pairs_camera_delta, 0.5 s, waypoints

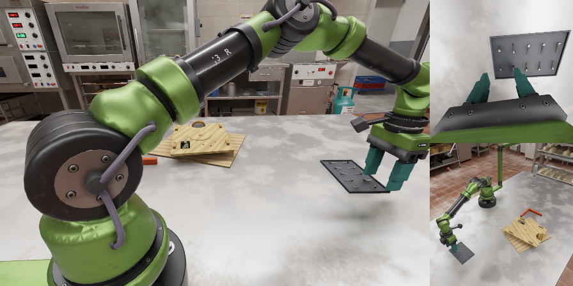R 395 81 471, 2 91 42, -11 -42 90, 54. Camera 314, -1 -90 -43

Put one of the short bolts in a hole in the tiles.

position x=+0 y=+0 z=+0 rotation rx=+0.0 ry=+0.1 rz=-0.1 grip=-12
